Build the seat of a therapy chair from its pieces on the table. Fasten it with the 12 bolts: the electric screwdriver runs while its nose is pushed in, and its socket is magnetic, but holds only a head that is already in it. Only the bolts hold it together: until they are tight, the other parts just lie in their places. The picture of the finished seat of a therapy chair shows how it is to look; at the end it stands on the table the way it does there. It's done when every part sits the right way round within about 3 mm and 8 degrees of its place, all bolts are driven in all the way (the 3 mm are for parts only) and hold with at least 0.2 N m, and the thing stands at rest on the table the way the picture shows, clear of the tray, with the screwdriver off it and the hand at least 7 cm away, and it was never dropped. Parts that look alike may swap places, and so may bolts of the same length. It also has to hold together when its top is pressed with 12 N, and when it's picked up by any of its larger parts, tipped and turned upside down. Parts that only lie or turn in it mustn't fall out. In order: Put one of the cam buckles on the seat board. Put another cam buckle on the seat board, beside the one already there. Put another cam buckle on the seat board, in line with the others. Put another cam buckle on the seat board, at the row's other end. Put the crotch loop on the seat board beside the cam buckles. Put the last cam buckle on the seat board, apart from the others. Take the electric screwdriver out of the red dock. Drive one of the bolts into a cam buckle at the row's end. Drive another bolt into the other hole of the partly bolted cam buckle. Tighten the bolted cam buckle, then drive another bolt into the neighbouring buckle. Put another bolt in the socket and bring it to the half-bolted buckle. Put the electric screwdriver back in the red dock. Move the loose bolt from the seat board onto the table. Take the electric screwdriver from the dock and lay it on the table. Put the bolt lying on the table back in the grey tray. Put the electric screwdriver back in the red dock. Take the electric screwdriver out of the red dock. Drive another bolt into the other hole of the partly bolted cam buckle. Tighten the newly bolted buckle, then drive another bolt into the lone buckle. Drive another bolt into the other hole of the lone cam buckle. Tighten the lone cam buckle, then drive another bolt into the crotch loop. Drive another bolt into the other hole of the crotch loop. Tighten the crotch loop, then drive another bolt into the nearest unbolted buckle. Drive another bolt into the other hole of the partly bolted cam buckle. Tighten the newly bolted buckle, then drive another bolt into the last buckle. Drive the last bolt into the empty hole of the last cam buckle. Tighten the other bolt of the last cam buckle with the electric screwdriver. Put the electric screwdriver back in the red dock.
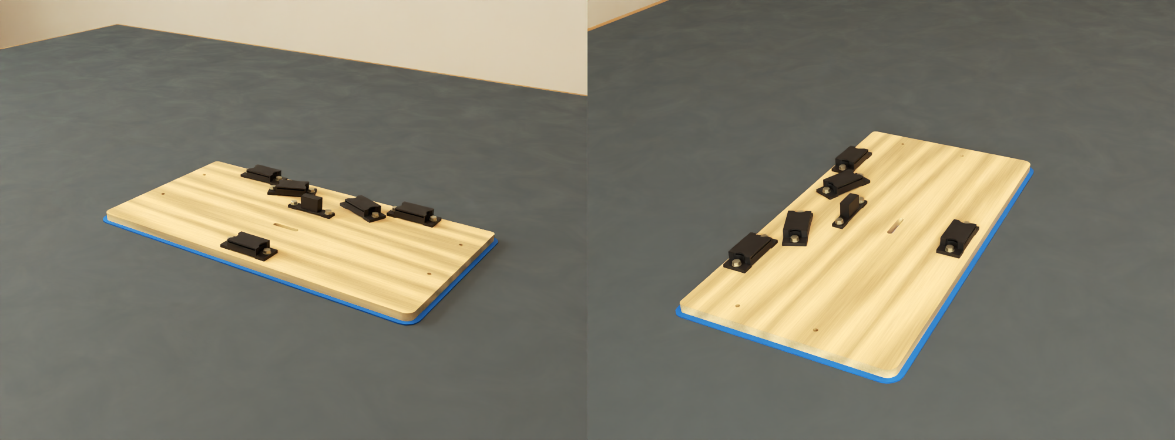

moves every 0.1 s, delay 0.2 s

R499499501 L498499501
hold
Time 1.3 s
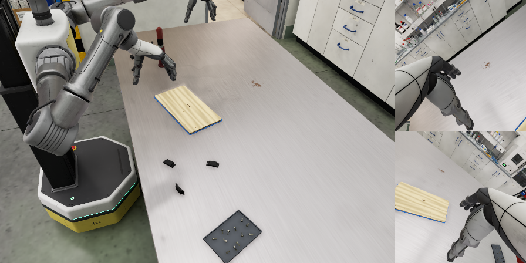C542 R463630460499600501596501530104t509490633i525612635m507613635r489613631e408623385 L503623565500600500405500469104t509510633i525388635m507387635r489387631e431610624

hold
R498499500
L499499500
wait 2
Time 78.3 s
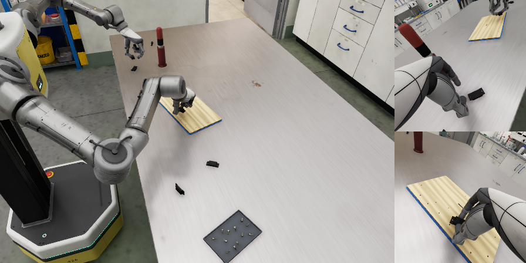C542 R482690491482598511555501583005t517536621i519566623m507549568r489547560e442651384 L418685597495598480403500523015t516471622i517427624m507453580r489456571e312617632

Rt499508497
Rt499508497
Rt499508497
Rt499508498
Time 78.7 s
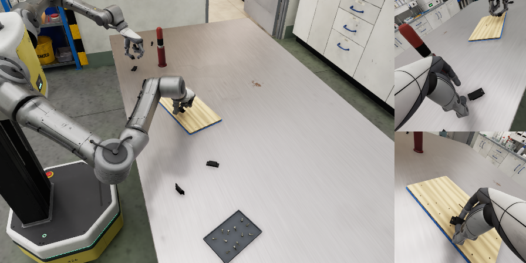C542 R482690491482598511556501583005t517536621i519566623m507549568r489547560e442651384 L418685597495598480403500523015t516471622i517427624m507453580r489456571e312617632

Rt499508498
Rt499508498
Rt499508497
Rt499508497
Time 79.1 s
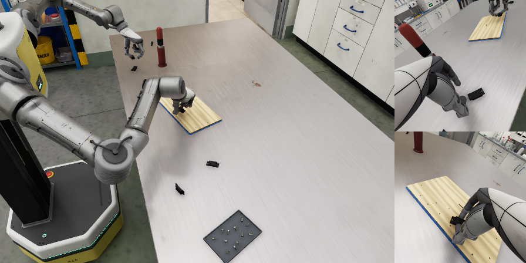C542 R482690491482598512556500583005t517536622i519566623m507549568r489547560e442651384 L418685597495598480403500523015t516471622i517427624m507453580r489456571e312617632

Rt499508497
Rt499508498
Rt499508498
Rt499508498
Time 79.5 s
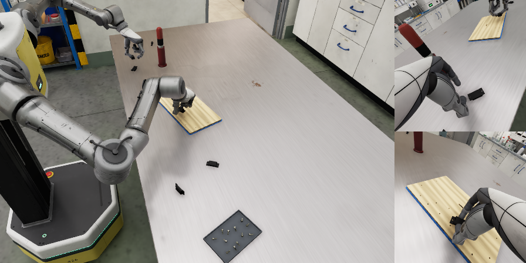C542 R482690491482598512556501583005t517536621i519566623m507549568r489547560e442651384 L418685597495598480403500523015t516471622i517427624m507453580r489456571e312617632

Rt499508497
Rt499508497
Rt499508497
Rt499508498
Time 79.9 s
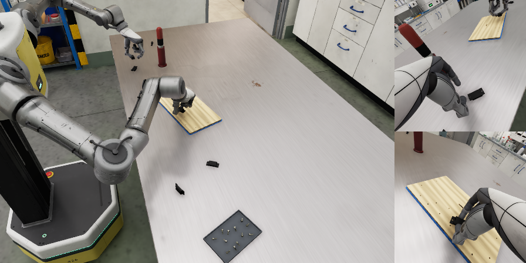C542 R482690491482598512556501583005t517536621i519566623m507549568r489547560e442651384 L418685597495598480403500523015t516471622i517427624m507453580r489456571e312617632

Rt499508498
Rt499508498
Rt499508497
Rt499508497
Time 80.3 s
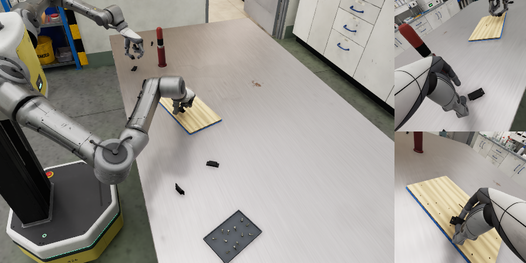C542 R482690491482598512556501583005t517536622i519566623m507549568r489547560e442651384 L418685597495598480403500523015t516471622i517427624m507453580r489456571e312617632

Rt499508497
Rt499508498
Rt499508498
Rt499508498
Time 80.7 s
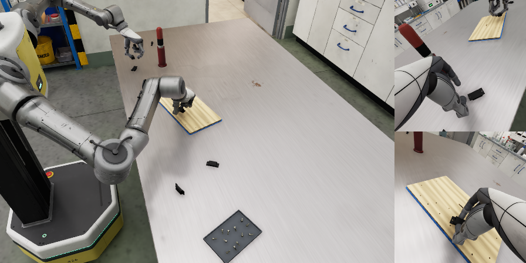C542 R482690491482598512556500583005t517536621i519566623m507549568r489547560e442651384 L418685597495598480403500523015t516471622i517427624m507453580r489456571e312617632

Rt499508497
Rt499508497
Rt499508497
Rt498508498
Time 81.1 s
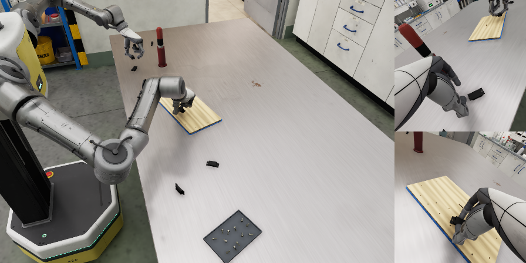C542 R482690491482598512556500583005t517536621i519566623m507549568r489547560e442651384 L418685597495598480403500523015t516471622i517427624m507453580r489456571e312617632

Rt498508498
Rt498508498
Rt498508497
Rt498508497
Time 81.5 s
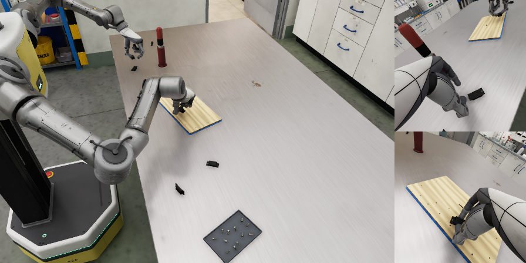C542 R482690491482598512556500583005t517536622i519565623m507549568r489547560e442651384 L418685597495598480403500523015t516471622i517427624m507453580r489456571e312617632

Rt498508497
Rt498508497
Rt498508498
Rt498508498
R500500499t498508498
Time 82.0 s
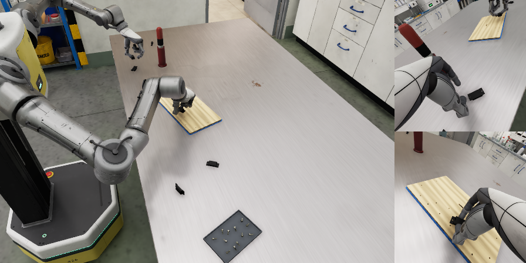C542 R482690491482598512556500583005t517536621i519565623m507549568r489547560e442651384 L418685597495598480403500523015t516471622i517427624m507453580r489456571e312617632

R500505499t498508497
R500510499500501500500t498508497
R500512498t498508497
R500511498t498508497
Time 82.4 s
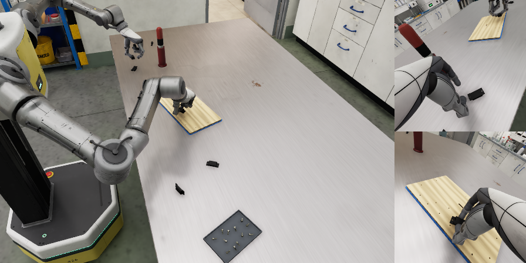C542 R482692491482598511556501583005t517536622i519565623m507549568r489547560e441653384 L418685597495598480403500523015t516471622i517427624m507453580r489456571e312617632

R499507498t498508498
R499504499t498508498
Rt498508498
Rt498508497
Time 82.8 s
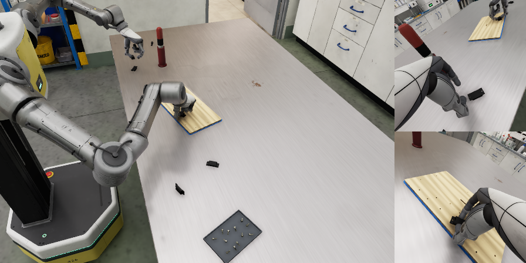C542 R483696490482598512556501583005t517536622i519565623m507549568r489547560e440655384 L418685597495598480403500523015t516471622i517427624m507453580r489456571e312617632

Rt498508497
Rt498508497
Rt498508497
Rt498508498
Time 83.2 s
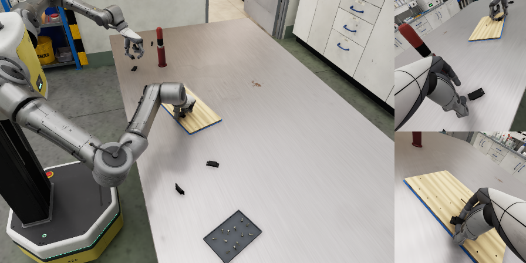C542 R483696491482598512556501583005t517536621i519565623m507549568r489547560e440655384 L418685597495598480403500523015t516471622i517427624m507453580r489456571e312617632

Rt498508498
Rt498508498
Rt499504499i501496499
Rt500500499i500500501
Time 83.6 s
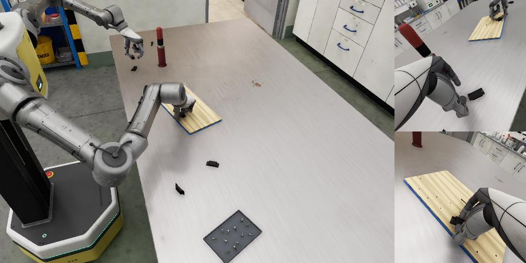C542 R483696491482598512556501583005t517536622i519565623m507549568r489547560e440655384 L418685597495598480403500523015t516471622i517427624m507453580r489456571e312617632

Rt500499500i500501500
hold
Rt500499500i500501499
Rt500498500i500501500
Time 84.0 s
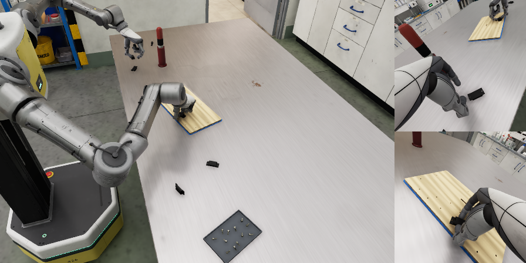C542 R483696491482598512556501583008t517534622i518567623m507549568r489547560e440655384 L418685597495598480403500523015t516471622i517427624m507453580r489456571e312617632

Rt499495500i499505500m500500501r500499501
Rt499495500i499505500m500499506r500498505
Rm500498508r500499506
Ri500502500m500498508r501499506
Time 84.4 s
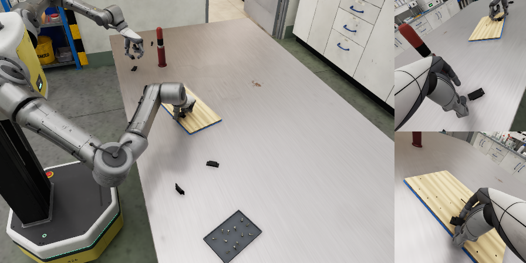C542 R483696491482598512556501583013t516530622i518571623m507549570r489545562e440655384 L418685597495598480403500523015t516471622i517427624m507453580r489456571e312617632

R499497499m500500506r501499506
R499495498m500500504
R500490498r500499503
R501485497
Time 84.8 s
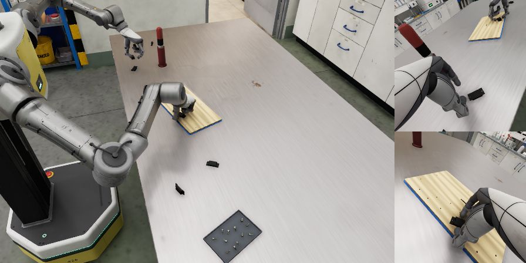C542 R482695490482598512556501583015t516529622i518573623m507547579r490544570e440654384 L418685597495598480403500523015t516471622i517427624m507453580r489456571e312617632

R504482496m500500501
R507481494e505485498
R508483494
R506487495
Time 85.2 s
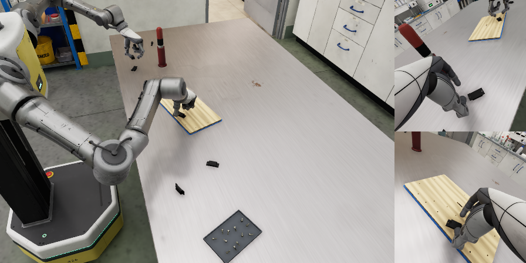C542 R484688489482598512556501583015t516528622i518573623m507547580r489543571e442650383 L418685597495598480403500523015t516471622i517427624m507453580r489456571e312617632

R503492497 L499499499
hold
hold
hold
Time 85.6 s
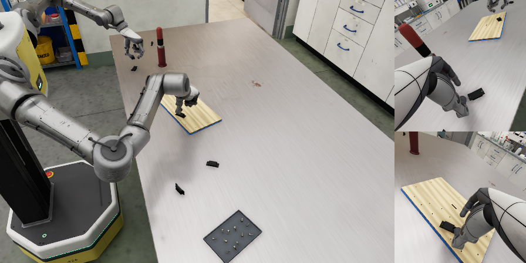C542 R486685488482598512556501583015t516528622i518573623m507547580r489543571e443647382 L418685597495598480403500523015t516471622i517427624m507453580r489456571e312616632

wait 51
R500498498500501500500
R501494493500503499500
R503489485500505499500
R506481473499508498500
R508474461497512497500
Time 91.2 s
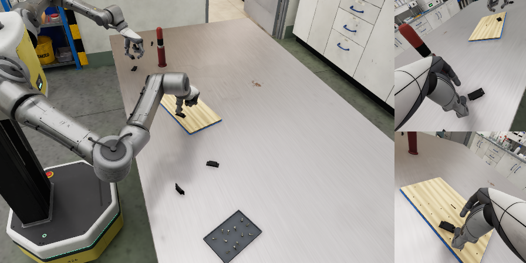C542 R487683486483598512559500581015t516528622i518573623m507547580r489543571e442646380 L418685597495598480403500523015t516471622i517427624m507453580r489456571e312616632

R509472455497514497500
R510474453497514497500
R509476453496514497500
R507477452496515497500
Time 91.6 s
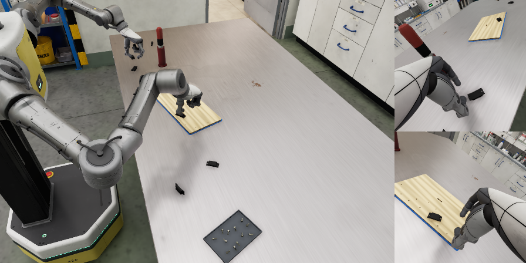C542 R491673470489599511572500569015t516528622i518573623m507547580r489543571e436637367 L418685596495598480403500523015t516471622i517427624m507453580r489456571e312616632

R504480452496516498500
R501484450495516498500
R500488449495516498500
R500492450495515498500
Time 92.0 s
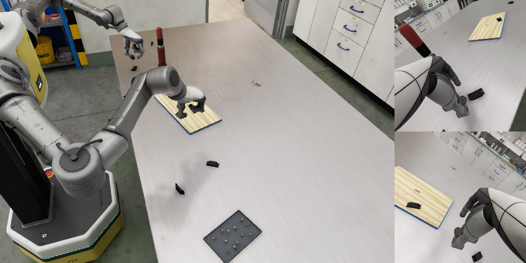C542 R494664449496600508587500550015t516528622i518573623m507547580r489543571e428628355 L418685596495598480403500523015t516471622i517427624m507453580r489456571e312616632

R499494461496512499500e483481484
R498497474497508499500
R498499488498504500500
hold
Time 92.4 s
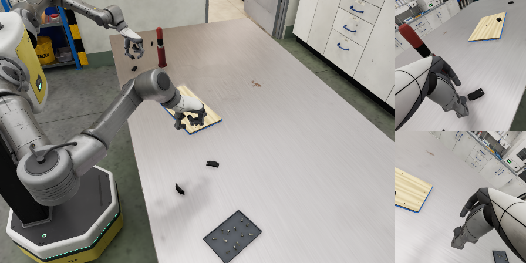C542 R494660430499600502595500532015t516528622i518573623m507547580r489543571e419620347 L418685596495598480403500523015t516471622i517427624m507453580r489456571e312617632

R499499499
R499499499
hold
hold
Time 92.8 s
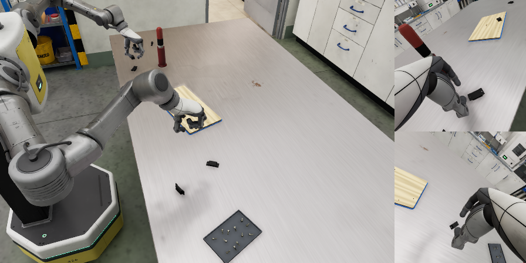C542 R494661428499600501595501530015t516528622i518573623m507547580r489543571e419619347 L418685596495598480403500523015t516471622i517427624m507453580r489456571e312617632

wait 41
L499500498
L498503494
L497507489
L495511484
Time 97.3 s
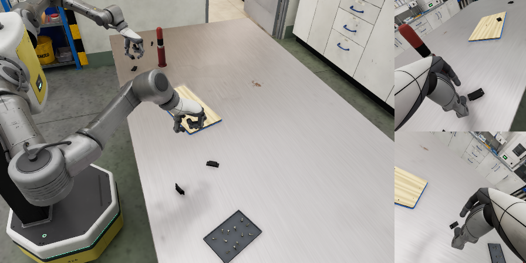C542 R494661428499600501595501530015t516528622i518573623m507547580r489543571e419619347 L418685596495598480403500523015t516471622i517427624m507453580r489456571e312617632

L494515481
L495517482
L496518486
L497516492
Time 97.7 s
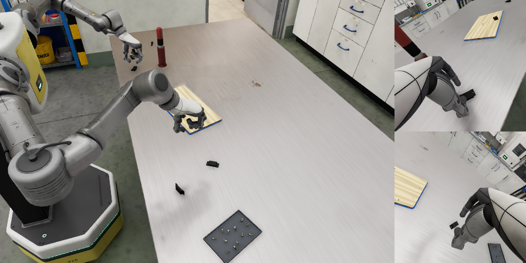C542 R494661428499600501595501530015t516528622i518573623m507547580r489543571e419619347 L416691589495598480403500523015t516471622i517427624m507453580r489456571e312624632

L498514497
L499509500
L499504500
hold
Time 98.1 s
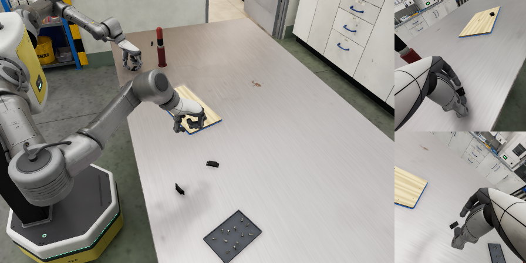C542 R494661428499600501595501530015t516528622i518573623m507547580r489543571e419620347 L415698586495598480403500523015t516471622i517427624m507453580r489456571e312629631

hold
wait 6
Lt501496500i501504500
Lt501495500i501505500
hold
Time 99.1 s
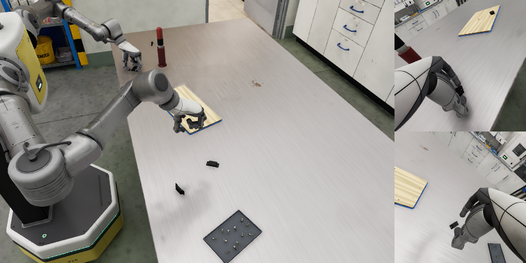C542 R494661428499600501595501530015t516528622i518573623m507547580r489543571e419620347 L415698586495598480403500523014t516471622i518428624m507453580r489456571e312629631

Lt501495500i500505500
Lt501495500i500504500
Li500504500
Lt500497499i500503499
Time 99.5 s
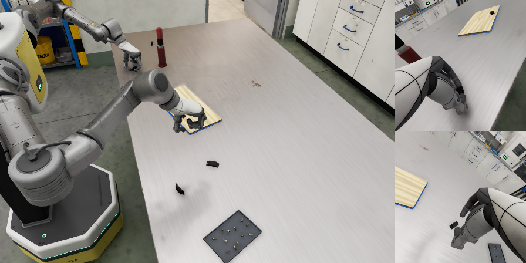C542 R494661428499600501595501530015t516528622i518573623m507547580r489543571e419620347 L415698586495598480403500523006t517465622i518433624m507453580r489456571e312629631

Lt501492497i502509496m500500497r500500497
Lt501486495i503514493
Lt501486495i503514493m500500496r500500497
Lt501485495i502514494m500500497r500500497
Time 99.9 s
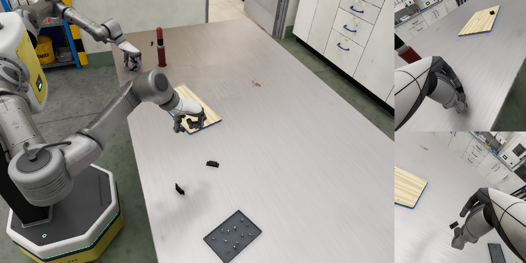C542 R494661428499600501595501530015t516528622i518573623m507547580r489543571e419620347 L415698586495598480403500523004t517464622i519435623m507453578r489456569e312630631

Lt501485495m500500497r500500497
Lt501485495m500500497r500500497
Lt501485495m500500497r500499497
Lt501485494i503514493m500500497r500499497
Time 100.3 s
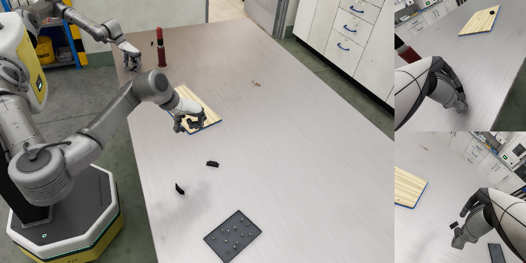C542 R494661428499600501595501530015t516528622i518573623m507547580r489543571e419620347 L415698586495598480403500523004t517464622i519435623m507453574r489456566e312629631

Lt501485494m500500497r500499497
Rt500499500i500501500 Lt501485494m500500497r500499497
R500498504501500502500 Lt501485495m500499497
R502495510503500506500 Lt501485495r500499498
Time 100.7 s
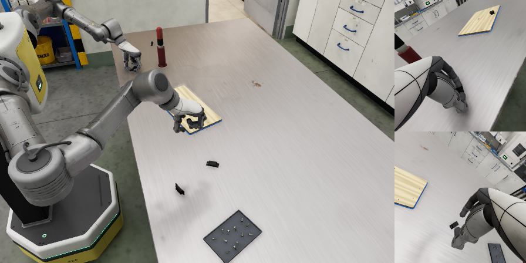C542 R494661428499600501595501530016t516528622i518573623m507547580r489543571e419620347 L415698586495598480403500523003t517464622i520435623m507453570r489455562e312630631

R506492519505500513500 Lt501485495r500499499
R510487530508500521500 L500500500t501485495m500499499
R511485537510500525500 L500497500t501485495
R510485539511500527500 L499493500t501485495
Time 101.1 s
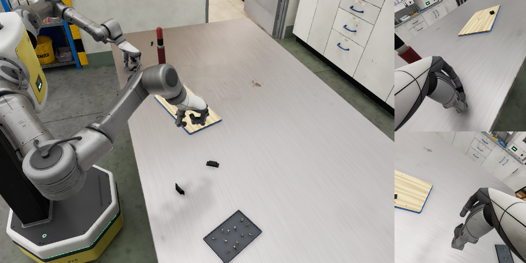C542 R496657436479597509594517530017t516528622i518574623m507547580r489543571e429621355 L415698586495598480403500523004t517464622i520435623m507452568r489453560e312630631

R506486539511500527500 L502485497499499501500t501485494
R502488539511500527500 L507478492498496503500t501485494
R500490537511501527500 L516474486495492507500t501485494
R498492537511501527500 L525472479492488512500t501486495
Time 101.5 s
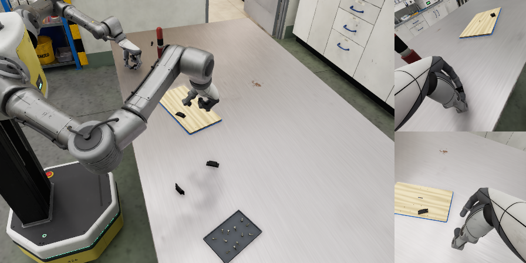C542 R498651454442578524580549536017t516528622i518574623m507547580r489543571e444623374 L417693585494597478402498520004t517463622i520435623m507451568r489453560e314627632

R496495536512503526500 L531472474490485514500t501486495
R494498534512506525500 L533472470489484515500t502485495
R493499531512510523500 L533471468488483514500t502485495
R494501528512513521500 L533471468487483514500t502485495
